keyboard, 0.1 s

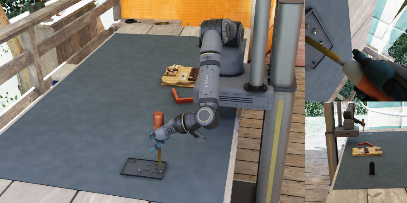R -31 694 1117, -53 38 76, -79 8 -60, 0, tips 58 79 65, 17 27 69, 4 21 57. Base. Camera 831, -2 46 89, 100 4 0

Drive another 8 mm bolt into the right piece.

-
